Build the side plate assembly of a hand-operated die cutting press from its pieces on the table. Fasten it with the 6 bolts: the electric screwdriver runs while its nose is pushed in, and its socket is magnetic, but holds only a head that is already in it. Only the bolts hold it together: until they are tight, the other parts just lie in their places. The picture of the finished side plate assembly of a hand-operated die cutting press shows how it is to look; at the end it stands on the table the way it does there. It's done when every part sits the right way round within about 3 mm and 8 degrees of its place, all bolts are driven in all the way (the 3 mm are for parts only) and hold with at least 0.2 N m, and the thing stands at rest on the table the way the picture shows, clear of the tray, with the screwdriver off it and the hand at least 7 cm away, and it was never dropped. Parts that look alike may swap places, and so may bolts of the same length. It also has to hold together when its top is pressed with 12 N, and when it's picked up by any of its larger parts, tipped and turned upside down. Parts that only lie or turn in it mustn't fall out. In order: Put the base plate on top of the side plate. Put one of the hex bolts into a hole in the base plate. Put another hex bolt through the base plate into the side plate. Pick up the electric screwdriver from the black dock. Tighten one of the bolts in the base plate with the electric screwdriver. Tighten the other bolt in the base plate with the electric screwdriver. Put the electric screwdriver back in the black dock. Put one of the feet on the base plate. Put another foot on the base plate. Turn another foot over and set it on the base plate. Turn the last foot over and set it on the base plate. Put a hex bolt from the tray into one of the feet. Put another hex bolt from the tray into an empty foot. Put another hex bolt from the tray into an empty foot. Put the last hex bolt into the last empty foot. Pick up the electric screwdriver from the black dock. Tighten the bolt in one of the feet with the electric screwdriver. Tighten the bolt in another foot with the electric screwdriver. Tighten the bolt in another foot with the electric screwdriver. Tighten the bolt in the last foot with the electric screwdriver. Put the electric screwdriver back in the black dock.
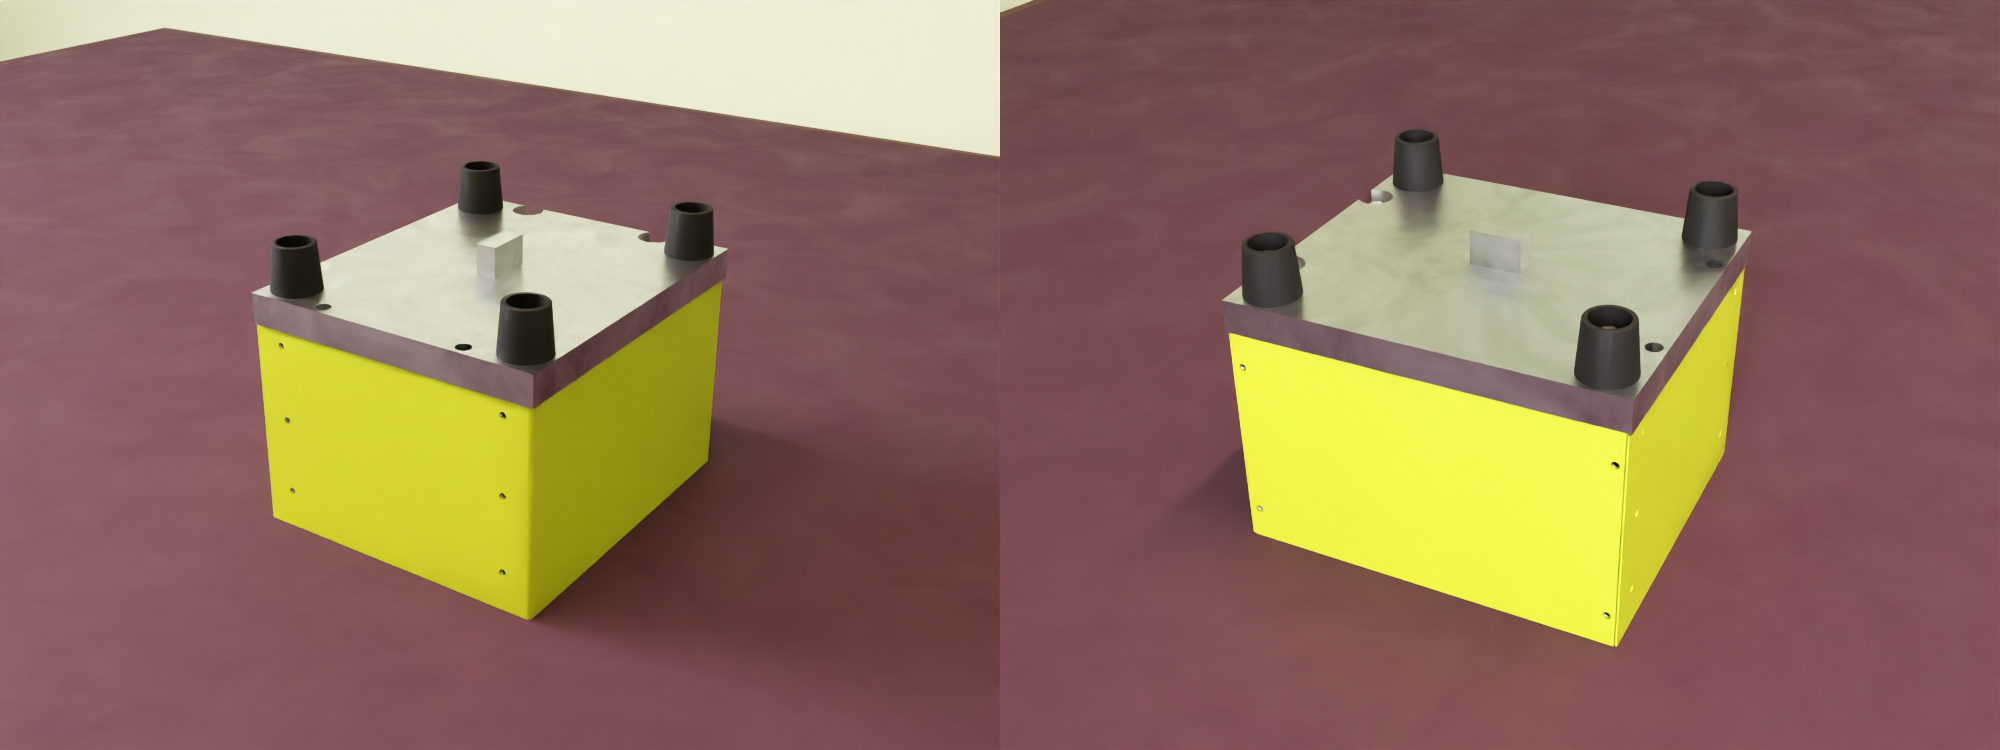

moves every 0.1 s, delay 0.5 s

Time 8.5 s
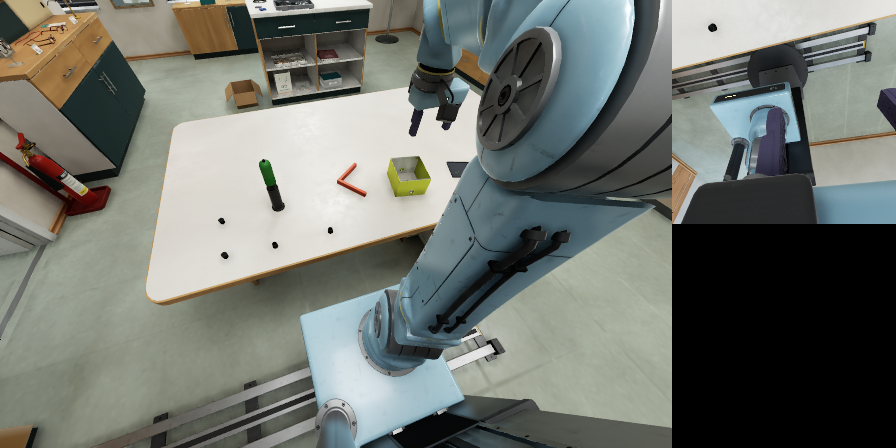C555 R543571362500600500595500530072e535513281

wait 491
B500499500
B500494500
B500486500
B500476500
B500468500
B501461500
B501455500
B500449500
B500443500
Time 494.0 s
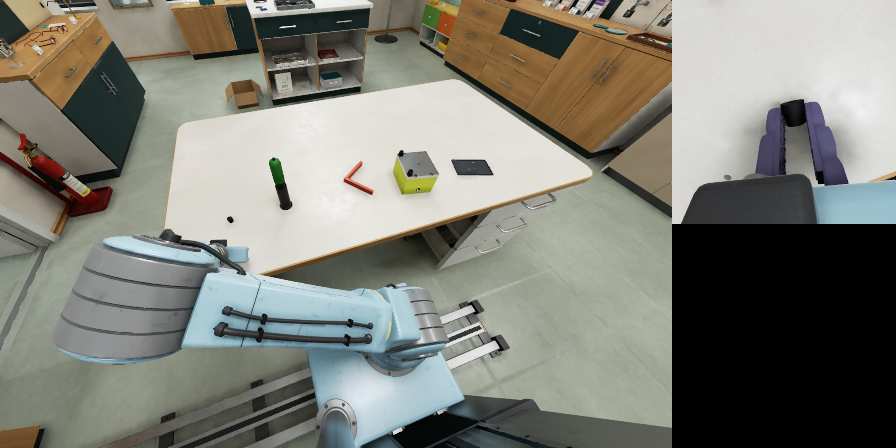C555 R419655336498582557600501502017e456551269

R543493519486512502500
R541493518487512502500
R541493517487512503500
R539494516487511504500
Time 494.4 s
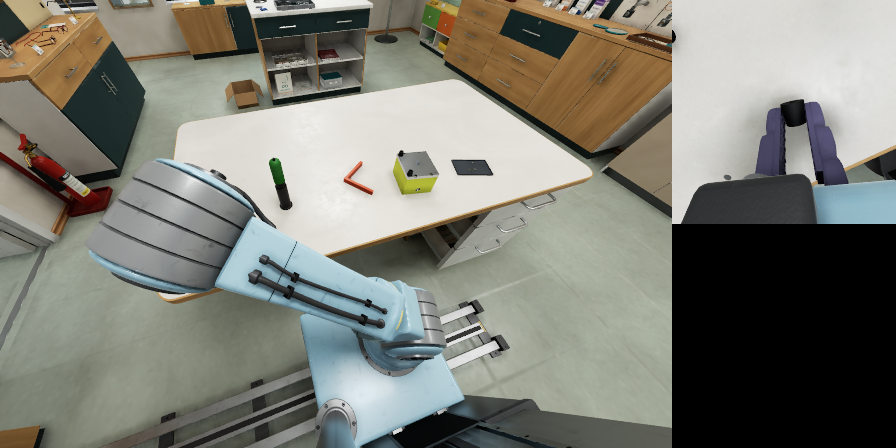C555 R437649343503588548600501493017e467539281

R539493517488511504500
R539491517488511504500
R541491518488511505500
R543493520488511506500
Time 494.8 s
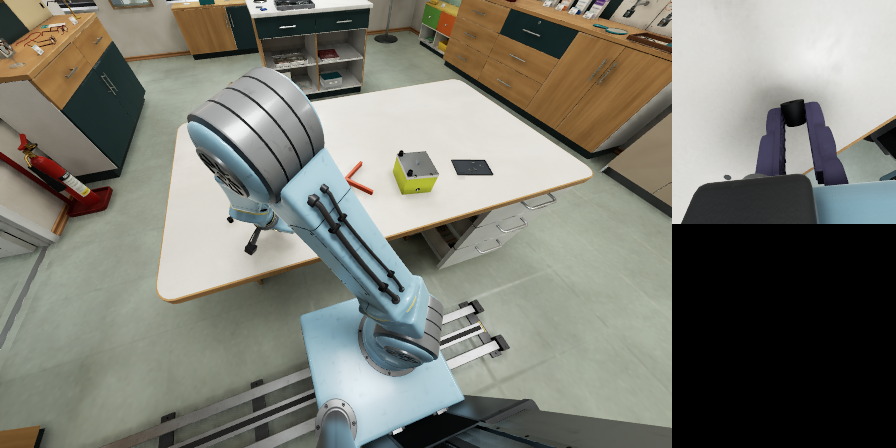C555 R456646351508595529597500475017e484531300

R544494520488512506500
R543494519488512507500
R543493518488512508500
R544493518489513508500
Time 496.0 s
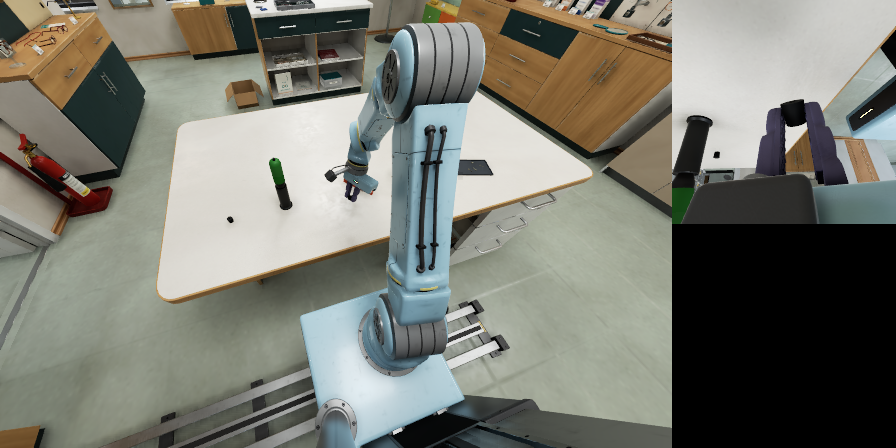C555 R512636376479595477570499429017e530530330

R545492518494513513500
R544491517494512513500
R544492518494513513500
R543494518495513513500
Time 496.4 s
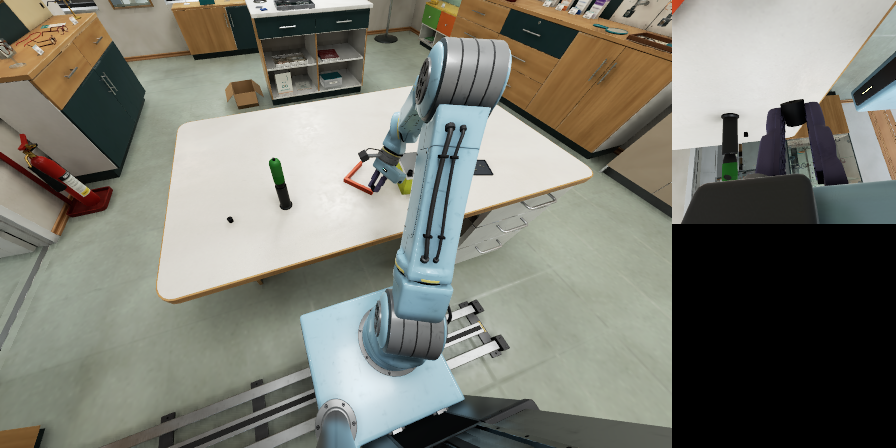C555 R532633384459586471555498417017e545536337

R543495519496512513500
R546494520496512512500
R546496520497510511500
R542501518499507508500
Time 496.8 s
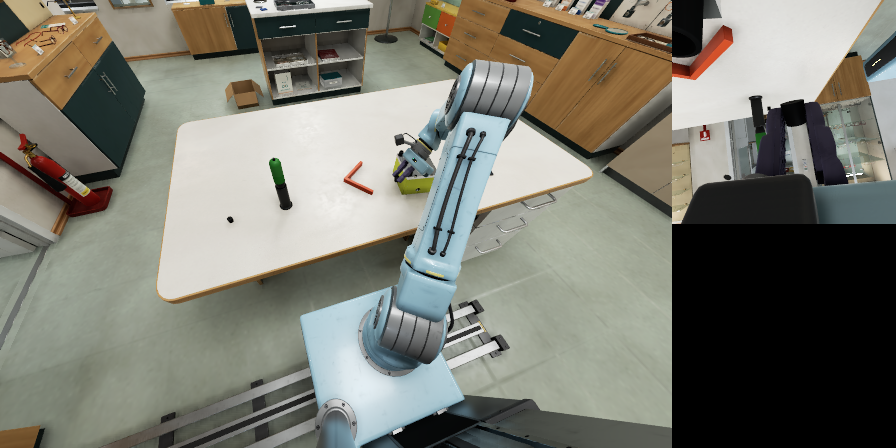C555 R552629392438573472539498408017e561545343

R534508516499505505500
R525515512499503503500
R516517508500502502500
R507515504
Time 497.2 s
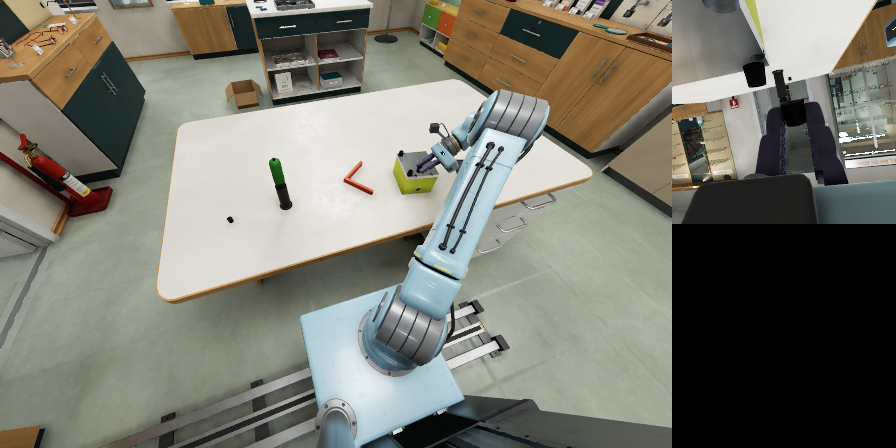C555 R572626400421558481521497402017e579558346

R502510501
hold
hold
hold
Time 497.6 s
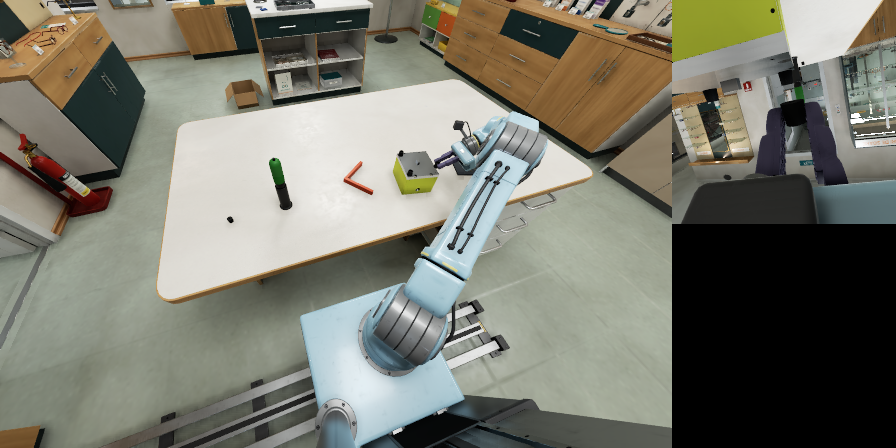C555 R588629407414550487514497401017e591574349

hold
hold
hold
hold
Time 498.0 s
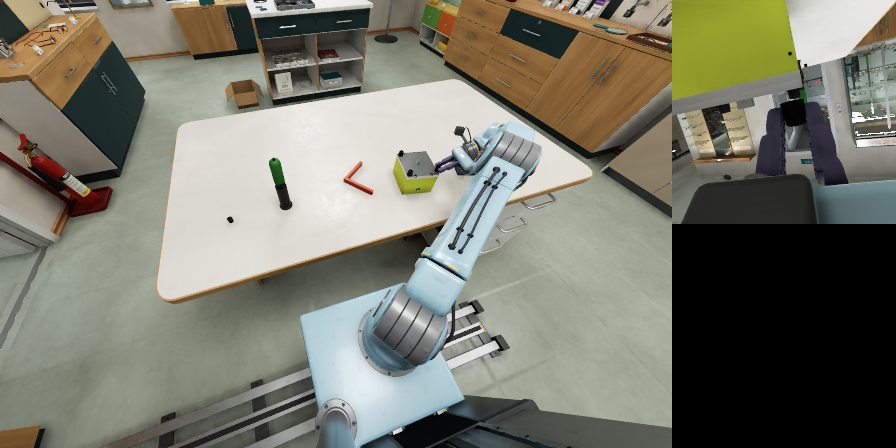C555 R590633408414549488513497401017e593579350

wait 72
R499501501
R499503501
R499504501501500499500
R500505501
R500504501
R500503501
R499501500
R500501500
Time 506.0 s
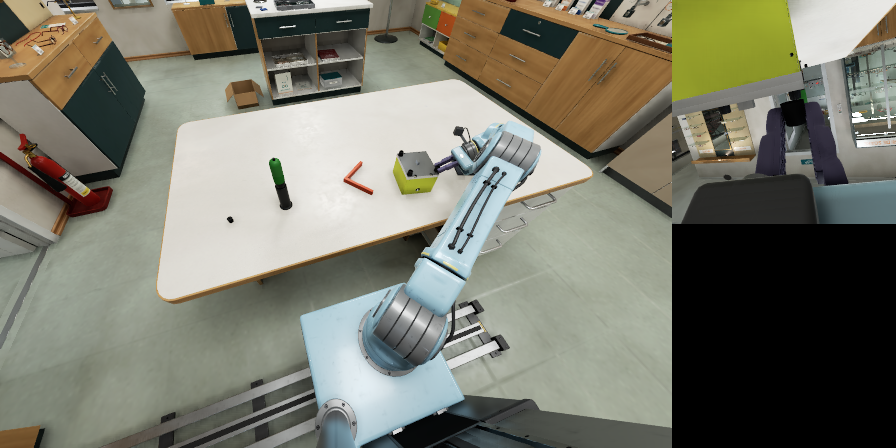C555 R589634408414550488513497401017e592579350

hold
hold
hold
hold
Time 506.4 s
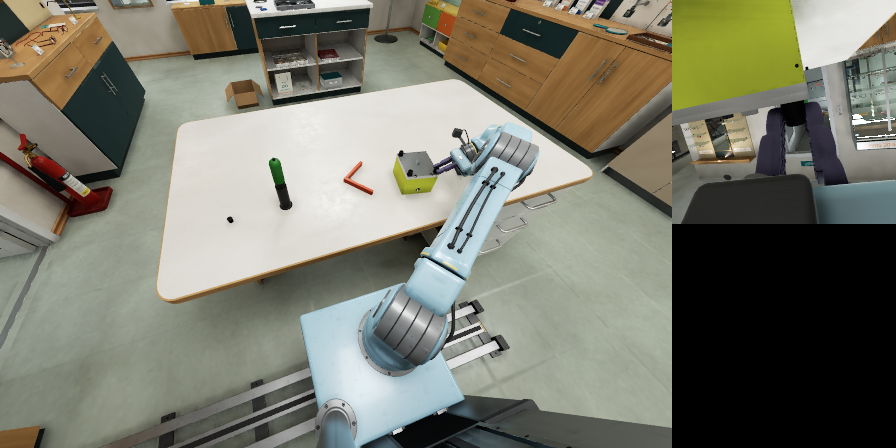C555 R589635409414550488513498401017e592580351

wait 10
R500500500500500500515
R500500500500500500507
hold
hold
hold
hold
hold
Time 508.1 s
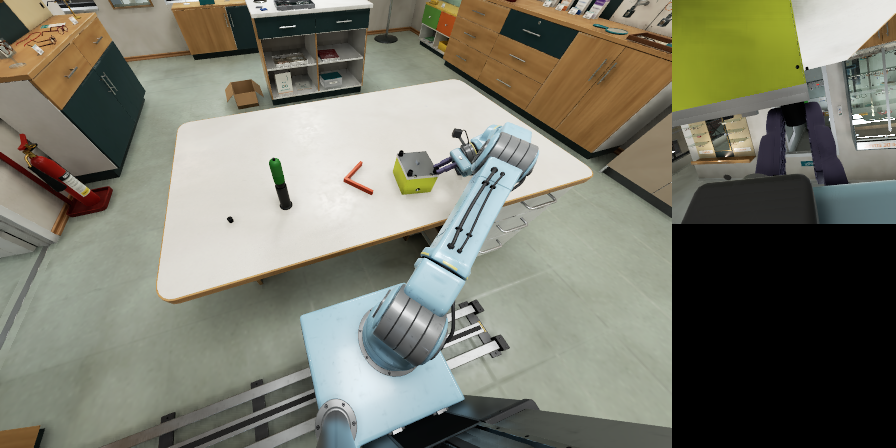C555 R589636409414550488513498401018e592580351

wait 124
R500499500
R499494501
R496487502500501500500
R486480501500506498500
R476477498501511497506
R467478496501513496500
R466484496500514496500
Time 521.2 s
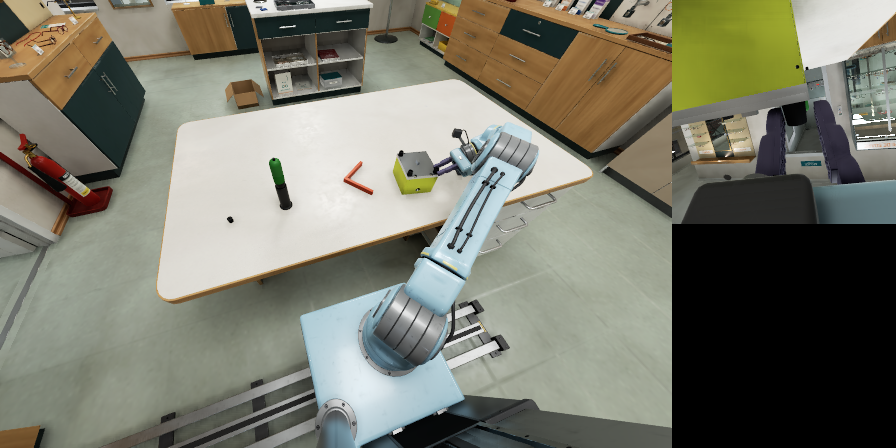C555 R589635409414550488513498401024e592580351

R470490497500511497500
R477495497500507498500
R488499499
R496499500500501500500
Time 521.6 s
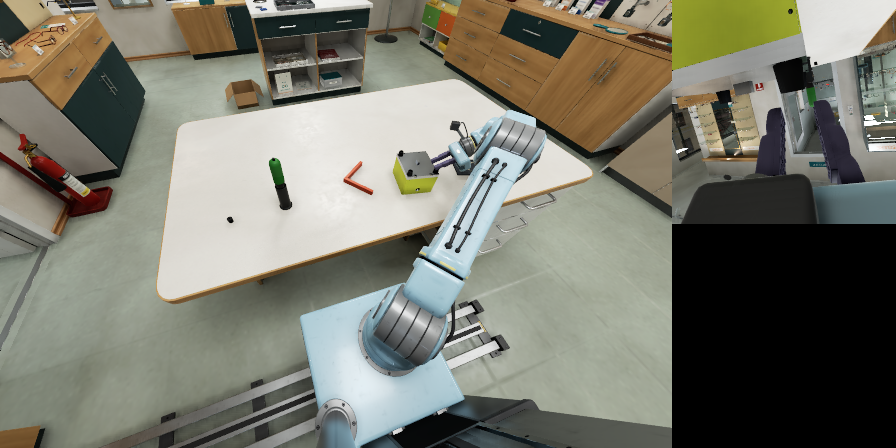C555 R583628409415552496504498400024e587568348

hold
hold
hold
hold
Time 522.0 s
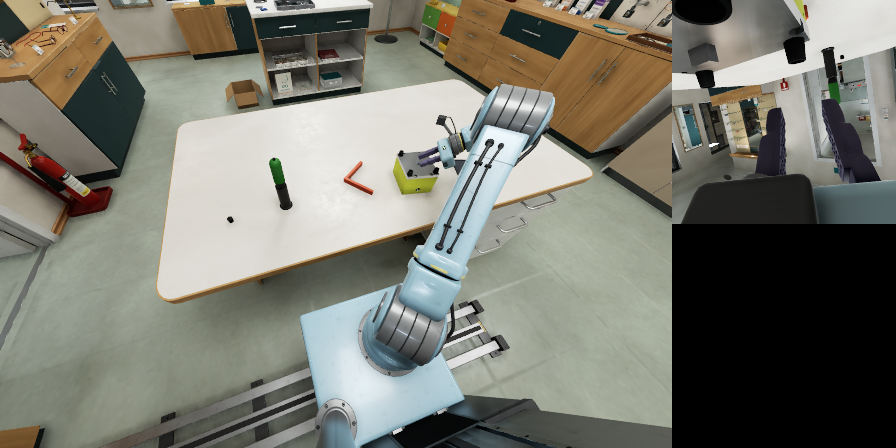C555 R570623407418556510487499401030e574552344

hold
hold
hold
hold
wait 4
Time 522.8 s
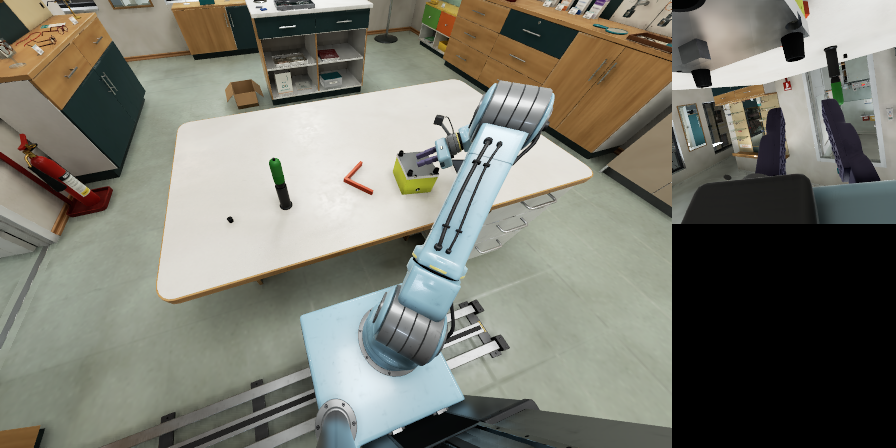C555 R569623407418556511486499401030e574551344

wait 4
B500501500
B500508500
B500518500
B499529500
B499538500
B500547500
B499552500
B499559499
B499562499
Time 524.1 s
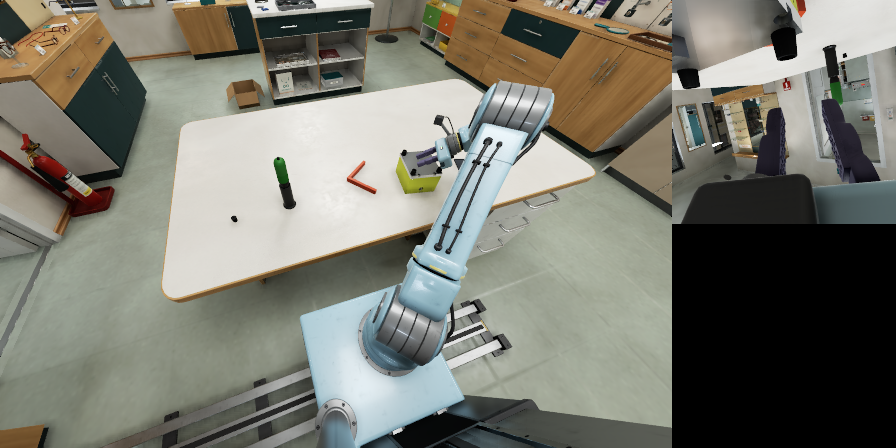C555 R569623407418556511486499401030e575551344

B499564500
B499563500
B498561500
B499559500
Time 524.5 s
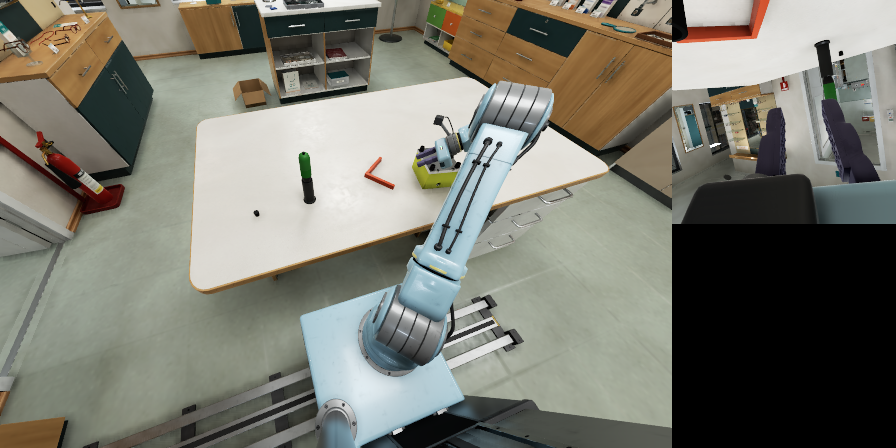C554 R569623407418556511486499401030e576551345

B500554500
B499547500
B499540500
B500530500
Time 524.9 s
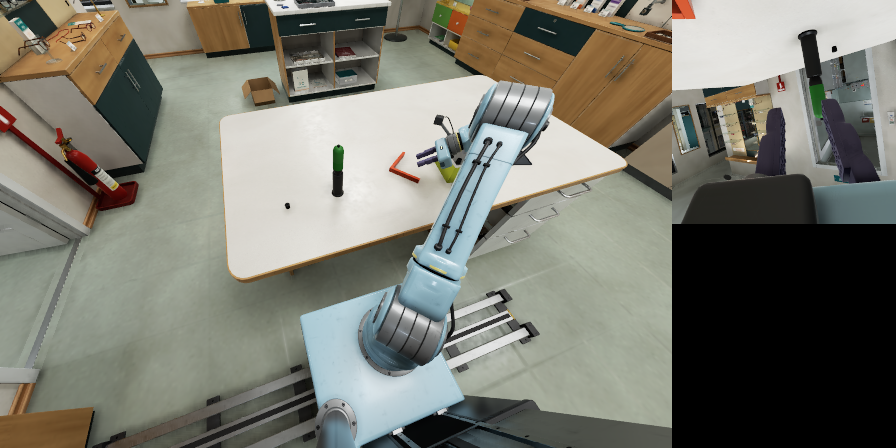C555 R569623407418556511486499401030e577551345

B500520500
B499510500
hold
hold
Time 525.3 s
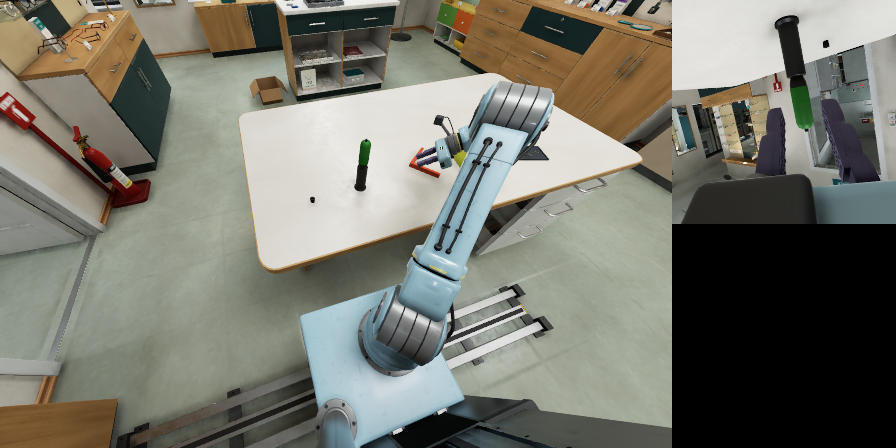C554 R569623407418556511486499401030e576551345

hold
hold
hold
hold
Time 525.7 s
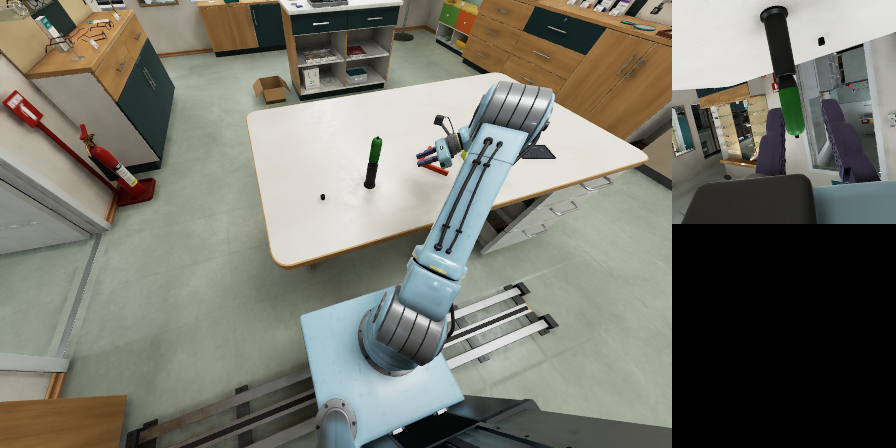C555 R569623407418556511486499401030e574551344

hold
hold
hold
hold
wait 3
